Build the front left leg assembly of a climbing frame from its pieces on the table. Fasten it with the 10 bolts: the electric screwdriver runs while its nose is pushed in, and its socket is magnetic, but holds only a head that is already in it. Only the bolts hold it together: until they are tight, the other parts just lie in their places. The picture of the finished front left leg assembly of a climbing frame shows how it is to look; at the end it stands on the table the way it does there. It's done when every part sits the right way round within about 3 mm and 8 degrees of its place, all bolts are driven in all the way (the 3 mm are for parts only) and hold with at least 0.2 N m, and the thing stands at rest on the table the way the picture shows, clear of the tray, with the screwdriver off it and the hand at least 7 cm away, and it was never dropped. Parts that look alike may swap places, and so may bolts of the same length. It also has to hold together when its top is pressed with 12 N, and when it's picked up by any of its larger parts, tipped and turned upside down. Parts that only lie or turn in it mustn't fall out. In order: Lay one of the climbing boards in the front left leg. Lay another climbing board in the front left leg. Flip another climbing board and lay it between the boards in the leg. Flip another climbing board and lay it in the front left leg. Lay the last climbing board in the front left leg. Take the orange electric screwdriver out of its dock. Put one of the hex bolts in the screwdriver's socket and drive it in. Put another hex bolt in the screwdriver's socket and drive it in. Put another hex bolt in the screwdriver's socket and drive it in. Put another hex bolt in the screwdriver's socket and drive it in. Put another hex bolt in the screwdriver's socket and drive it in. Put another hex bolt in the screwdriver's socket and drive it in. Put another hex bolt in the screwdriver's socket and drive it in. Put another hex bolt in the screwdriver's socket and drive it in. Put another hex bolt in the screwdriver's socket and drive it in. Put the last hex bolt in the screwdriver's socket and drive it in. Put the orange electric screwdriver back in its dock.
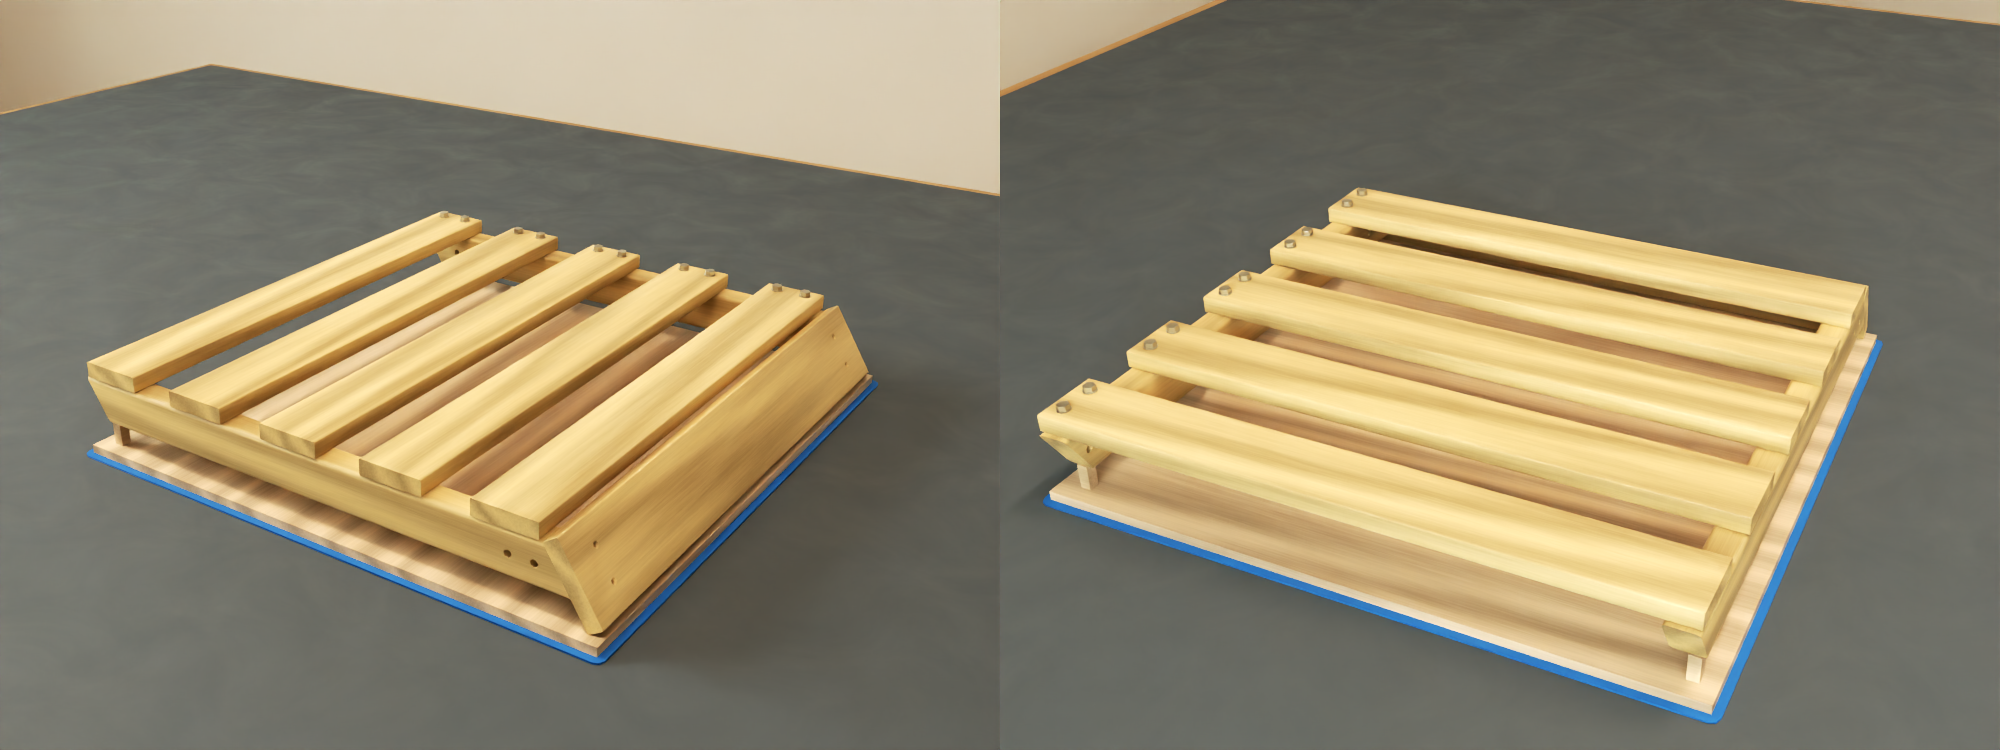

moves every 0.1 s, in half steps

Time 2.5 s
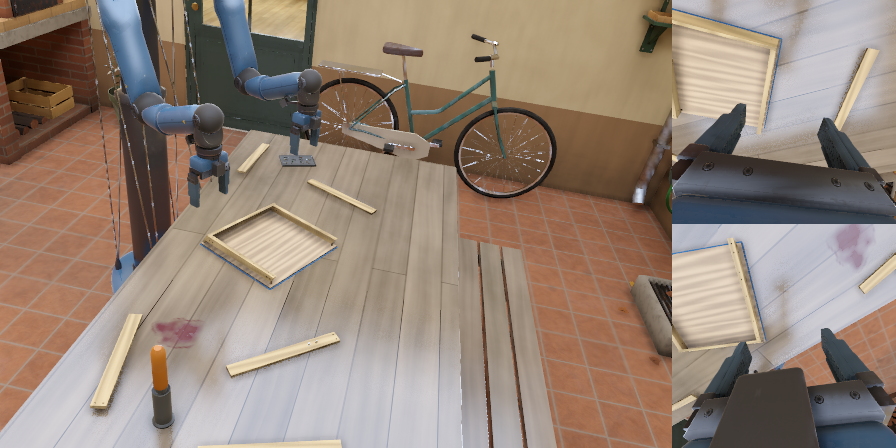C532 R437698577500600501442501418094e382659632 L497698671499600501559499581094e442662725

hold
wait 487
R497498497 L502500500500498500474
R488496482498504499500 L509498502500486500500
R477492464495510495500 L519498504500472500500
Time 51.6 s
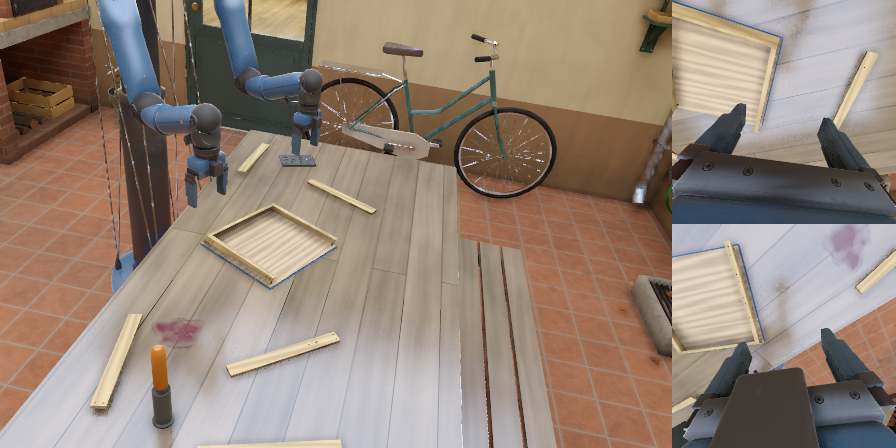C532 R436698575500600500441500419094e382659632 L498698672499600501555499583094e442662725

R462486445492516492500 L532498505500458500500
R448482430490520492500 L540498505500446500500
R441480426488522493500 L543496506500440500500
R437480425487522491500 L543496508502440500500
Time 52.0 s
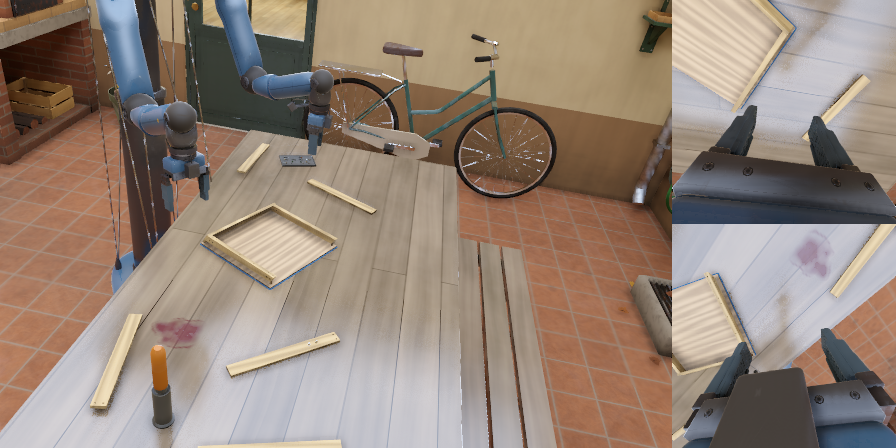C532 R424694559507599491429499430094e377659628 L507697673498600501514499599068e447660723

R432480430486522491500 L542496511502440500500
R429478435486522493500 L542494513500440500500
R424478438486520495500 L543494515500440500500
R422476440486520495500 L543494515502440500500
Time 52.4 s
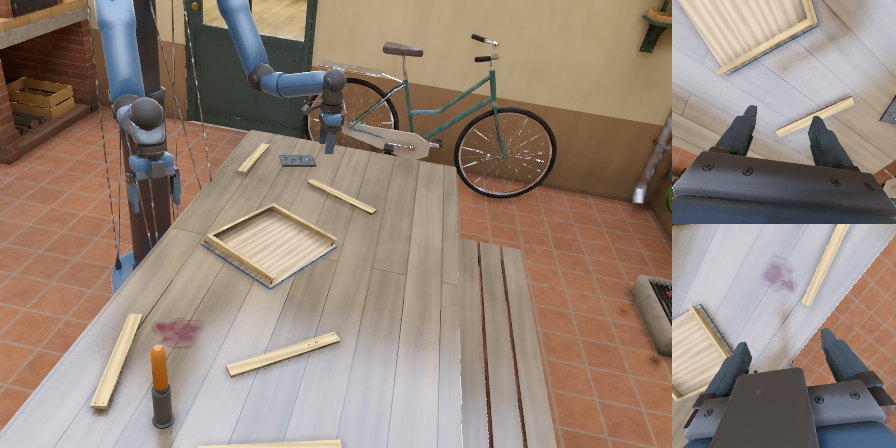C532 R408689544510597480418497442094e371660625 L517696677498600501469498595068e453657722

R419478443486522495500 L543496515502440500500
R417478446486522495500 L543494515500440498500
R416476450486520495500 L541494517500440498500
R416474456487520497500 L540492521502440500500
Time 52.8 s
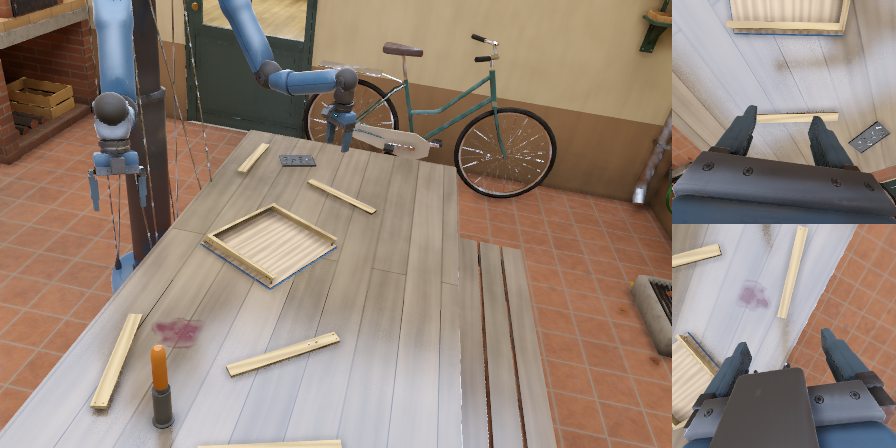C532 R392684533510595470411496455094e364660622 L525695680498600500434498575068e459653722

R419476464487518499500 L540492521502440500500
R431482469487516499500 L540492523502440500500
R450488479492512500500 L540492523502440500500
R467492489494508499500 L540492523501440498500
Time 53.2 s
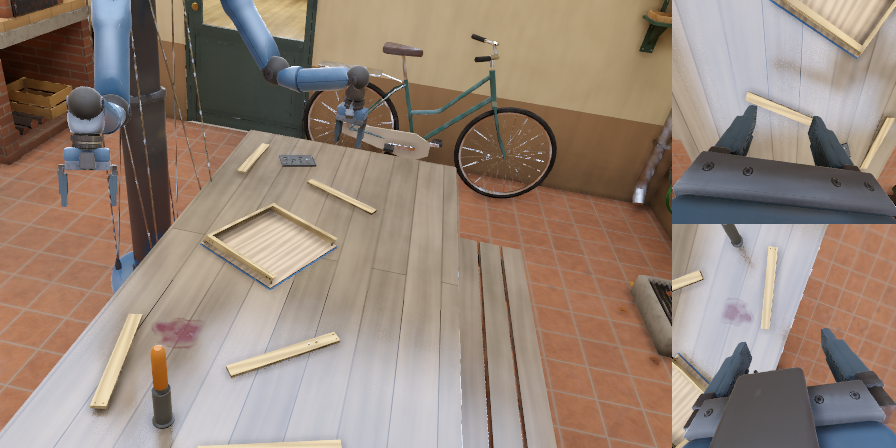C532 R376680526507592461406493467094e360660621 L534694686497600501405497532068e466649722

R485494495 L539492524500440498500
L538492528500440500500
L538490528502440500500
L538490528502440500500
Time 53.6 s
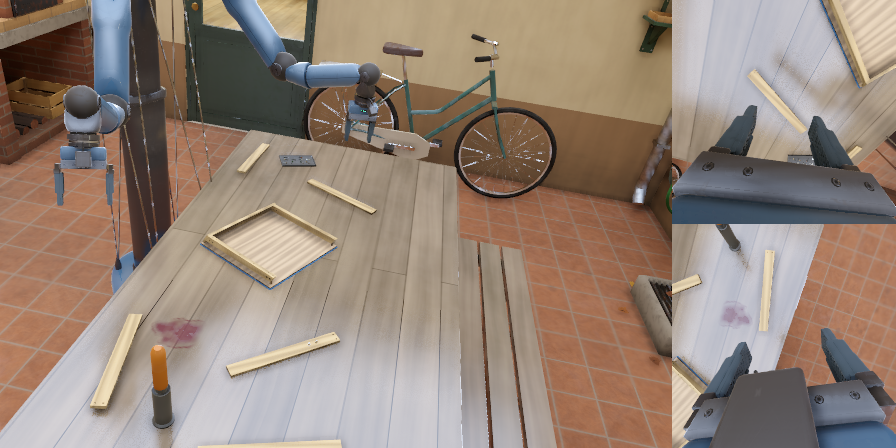C532 R375680525507591460406493468094e359660621 L541692691497600500400497492068e472645723

L538488528502440500500
L536488530501440498500
L534488531501440498500
L532490531502442500500
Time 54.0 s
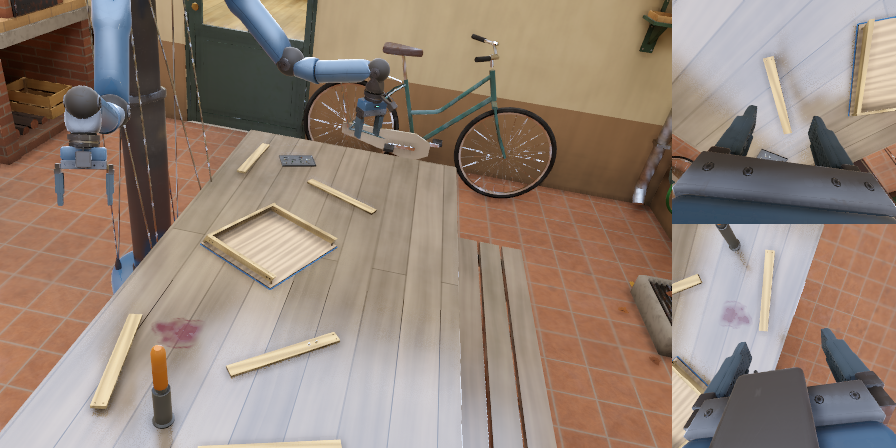C532 R375680525507591460406493468094e359660621 L550689698498600500417498444068e477641725

L530490532502446500500
L525490529502452500500
L517492521502464500500
L511494514502476500500
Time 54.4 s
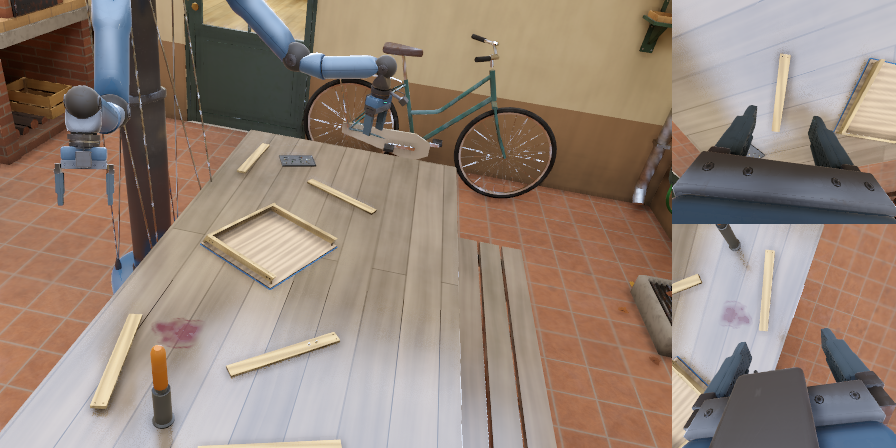C532 R375680526507591460406493468094e359660621 L554688703497600501438499421068e482637727

L506498507
L500500502500498498500
hold
L500500500500500500500
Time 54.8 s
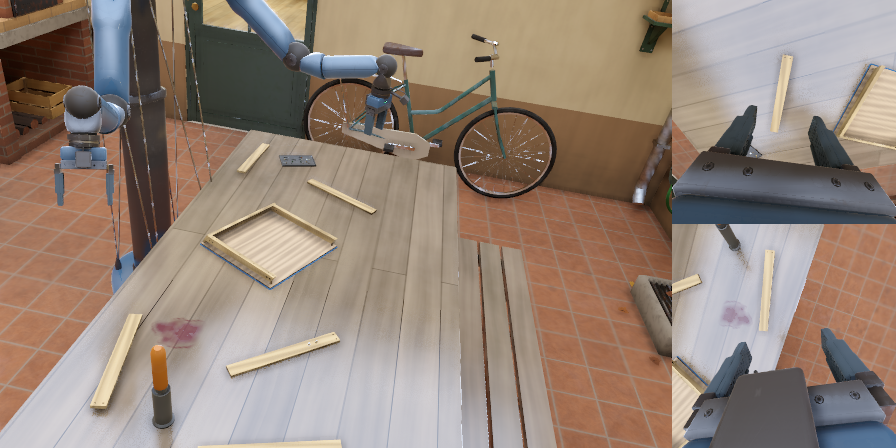C532 R375680525507591460406493468094e359660621 L555688704498600501442500418068e482637728

hold
hold
R500500500
R500502500 L498502500
R500510500e500508498 L498508500e500510500
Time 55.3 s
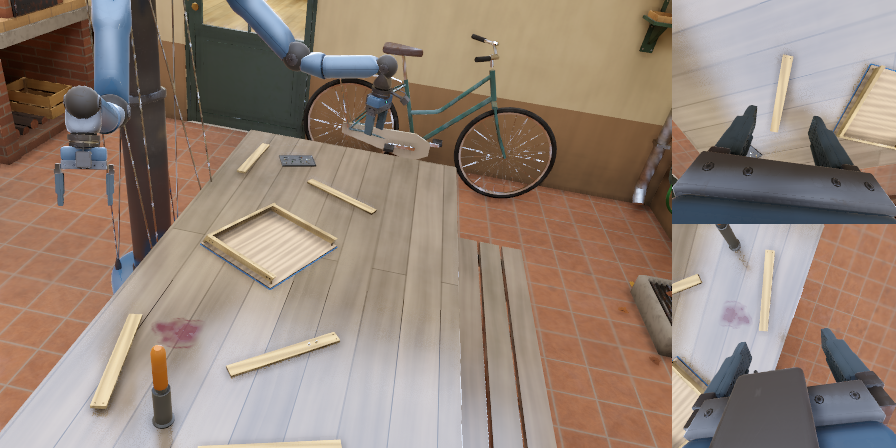C532 R375680525507591460406493468094e359660621 L555688704498600501442500418068e482637728

R498518500e500520498 L500518500e500520500
R500528500e500530498 L500528500e502530500
R500534500e500536498 L500536500e500538500
R500544500e500544498 L500544500e500546500
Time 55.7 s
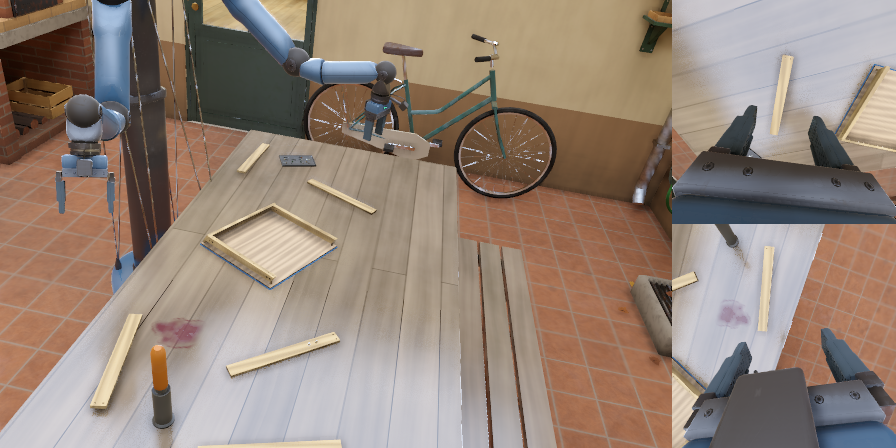C532 R375686525507591460406493468094e359666621 L555694704498600501442500418068e482643728

R500552500e500552498 L500550500e500552500
R500558500e500560498 L500556500e502560500
R500562502e501570498 L500562500e502568500
R499566502e501580494 L500566500e502578500
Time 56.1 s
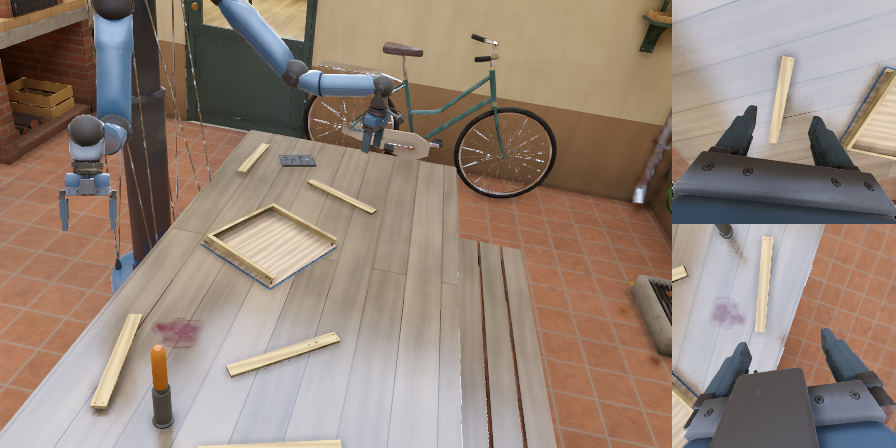C532 R375699525507592460406493468094e359676622 L555707704498600501442500418068e482653728

R500570500e502590491 L500570500e504588499
R500572500e503600485 L502572500e508598498
R500572500e502612483 L502572500e510608498
R500572500e503622479 L502572500e511618495
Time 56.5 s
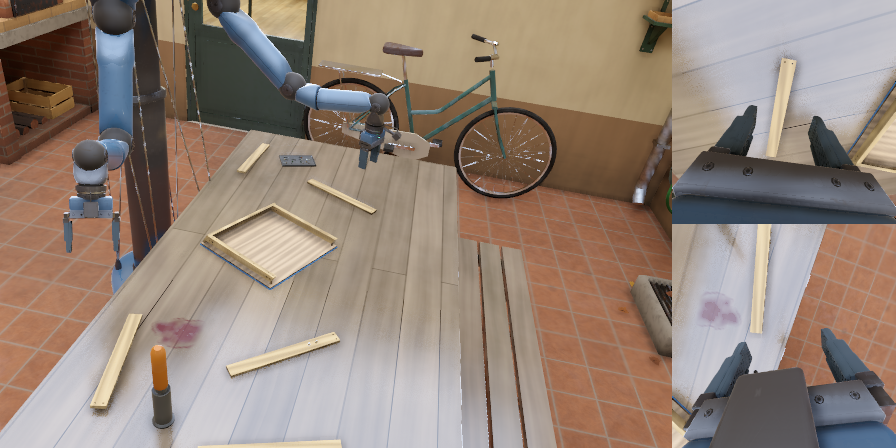C532 R375715525507591460406493468094e358687624 L555723704500600500442500418068e480665728

R498570500e504630474 L504570499e515624494
R498566500e505638470 L504566499e517630494
R500562500e505642468 L504562499e519634493
R500556500e506646466 L506556499e521636493
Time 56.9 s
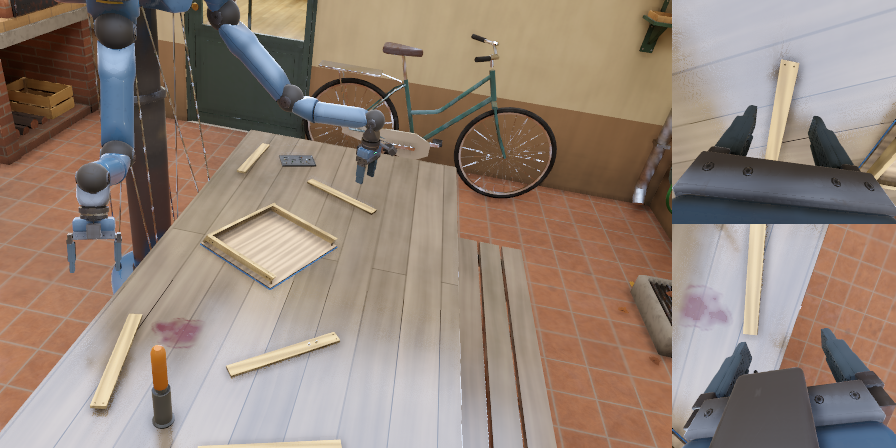C532 R375730525507591460406493468094e358698626 L554738704501600500442500418068e479676729

R500550500e505644462 L506550499e523634493
R500542500e507640461 L506542499e525630492
R500534500e507634461 L505534497e525622492
R500524500e507624461 L505526497e525612492
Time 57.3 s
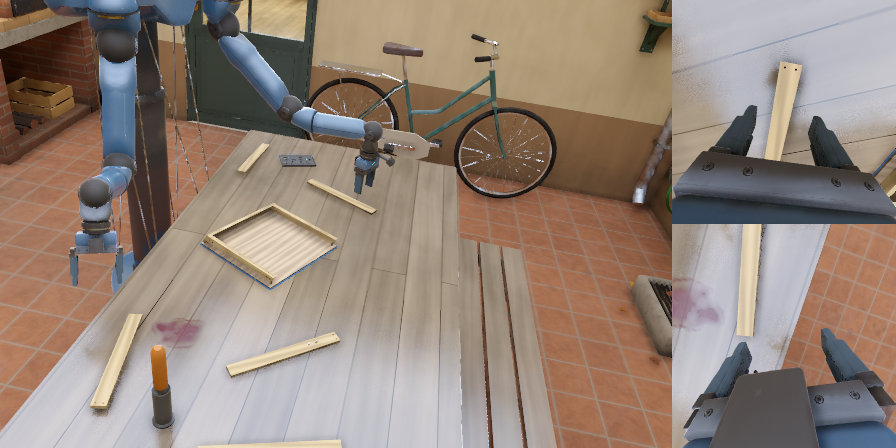C532 R375740526507591460406493468094e358708626 L554748704501600500442500418068e479686729

R500514500e505608462 L506516499e523598493
R500506500e506590464 L506506499e523580493
Re505572468 Le519564493
Re504556474 Le515548494
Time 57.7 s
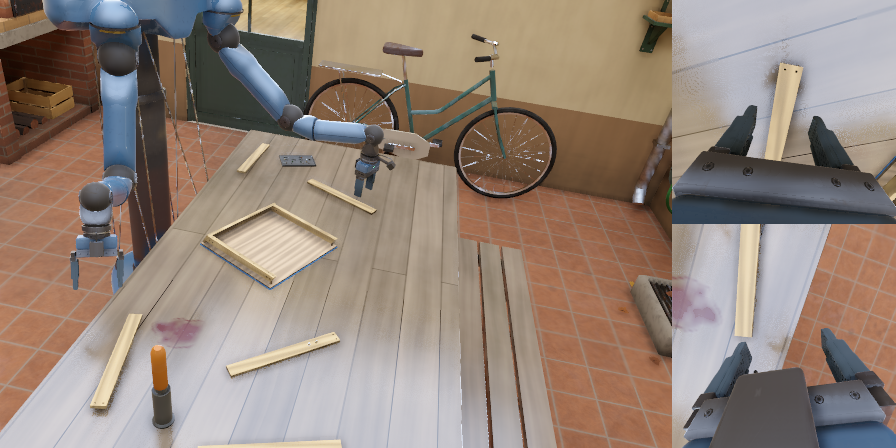C532 R375742526507591460406493468094e359717624 L555750704499600500442500418068e481694728

Re504538481 Le511534495
hold
hold
hold
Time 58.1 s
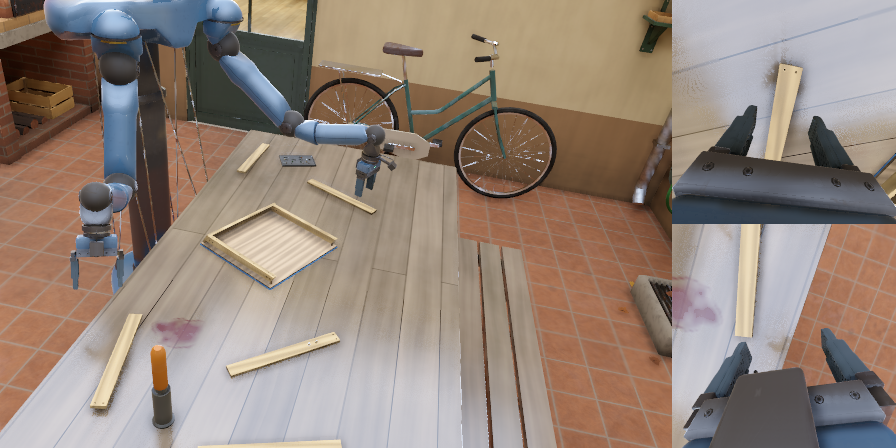C532 R375741525507591460406493468094e359722621 L555749704498600501442500418068e482698728

hold
hold
hold
hold
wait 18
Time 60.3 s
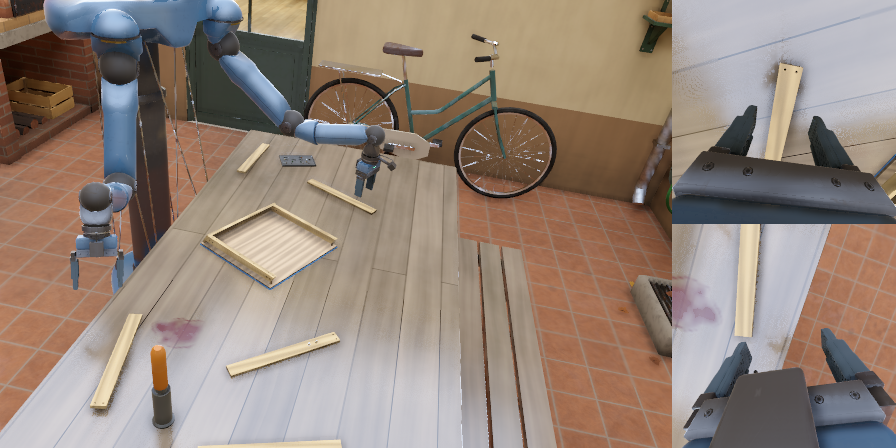C532 R375742525507592460406493468094e359722621 L555750704498600501442500418068e482698728

L500504500
L500518500
L500534500
L500542502500500502500
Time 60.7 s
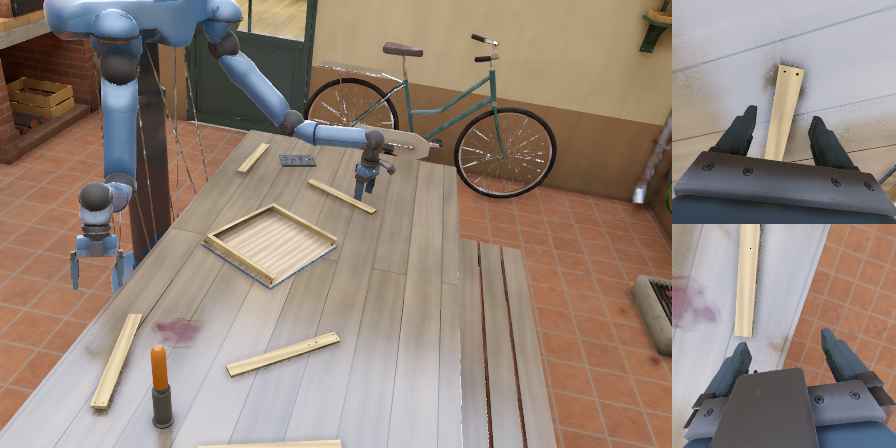C532 R375742525507591460406493468094e359722621 L555755704497600501442499418068e482698728

L500542502500500502482
L500540500
L500538498
L500526498
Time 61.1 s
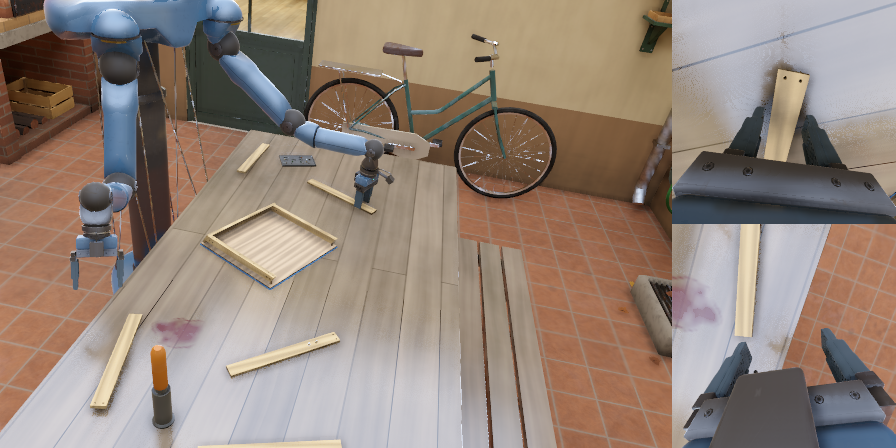C532 R375742525507591460406493468094e359722621 L555764704497600501442499418050e483697728

L500514500
L500508500
L500506500
hold
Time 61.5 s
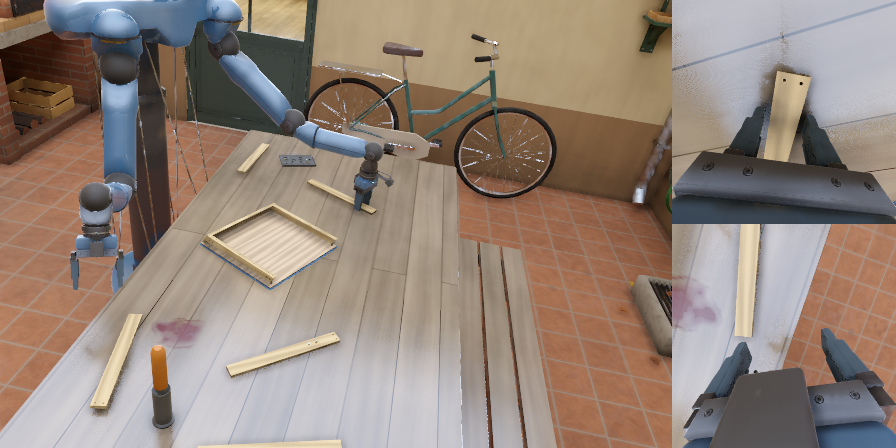C532 R375742525507591460406493468094e359722621 L555766704497600501442499418050e483697727

hold
L500498500500500500460
L500500500500500500460
L500500500500500500460
hold
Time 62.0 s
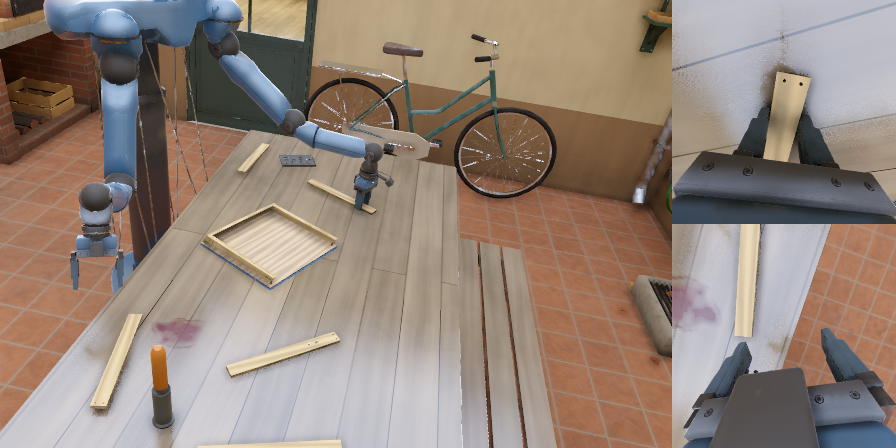C532 R375742525507591460406493468094e359722621 L555766703497600501442499418035e483697727

L500498502500500500461
hold
hold
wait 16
L500494500
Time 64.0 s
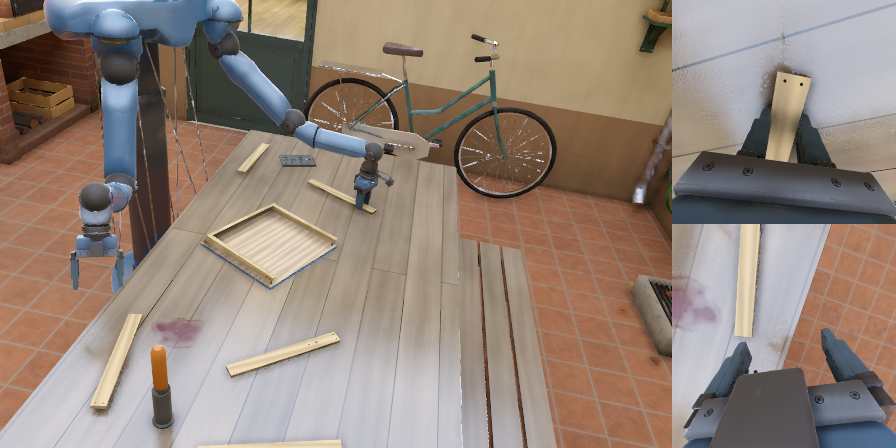C532 R375742525507591460406493468094e359722621 L555766704497600501442499418034e483697727

L500478500
L500456498
L497438497500502500500
L493434489500504500500
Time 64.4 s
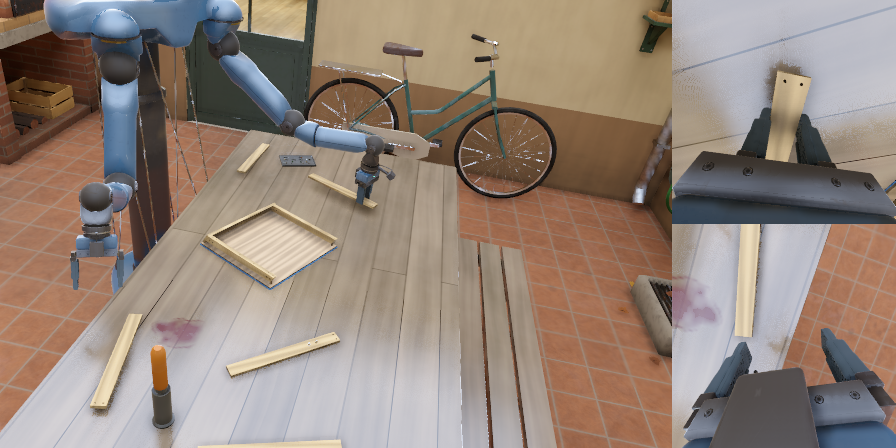C532 R375742525507591460406493468094e359722621 L555757703497600501442499419034e482698727

L482450467500510500500
L473472445500516500500
L460486427500522500500
L451490417498528500500
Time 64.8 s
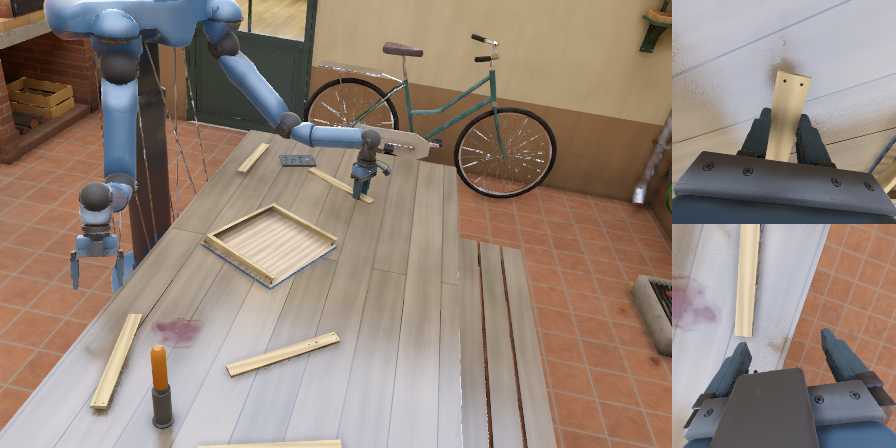C532 R375742526507591460406493468094e359722621 L551750695498600501435499424034e479699722

L445490414498528500500
L441490415500528500500
L437492418500528500500
L434492421498528500500
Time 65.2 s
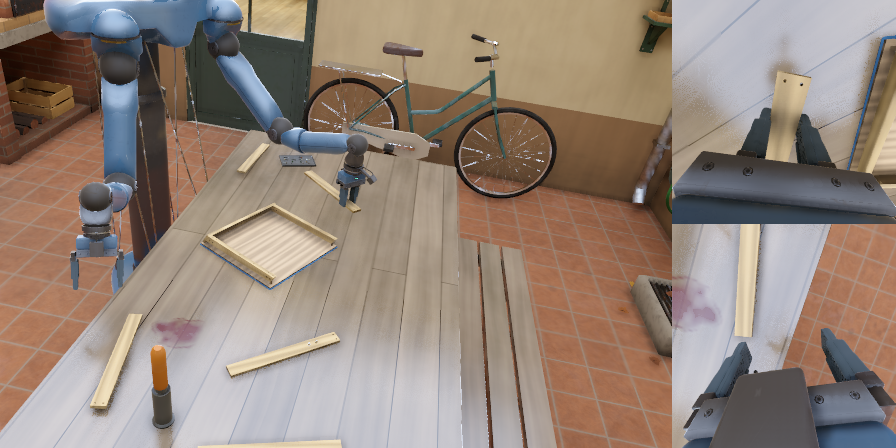C532 R375742525507591460406493468094e359722621 L539748676499600501420500440034e472702714

L433490425498528500500
L430490428500530500500
L426490431500530500500
L424490432498528500500
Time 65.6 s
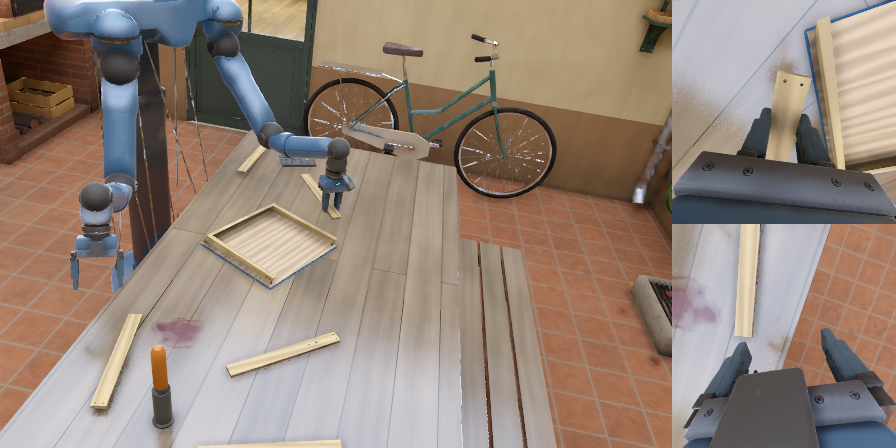C532 R375742525507591460406493468094e359722621 L522746657499600501407500462034e464704707

L421490436498528500500
L418492441500530500500
L419494443500532500500
L419496443498534500500
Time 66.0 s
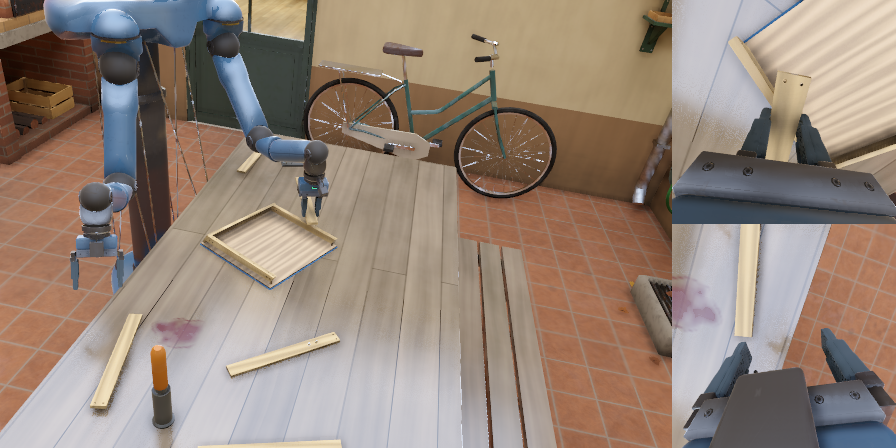C532 R375742525507591460406493468094e359722621 L505744644500600500401500484034e455706702

L417498444499538502500
L417498444500542502500
L415500444500542500500
L413502447500542500500
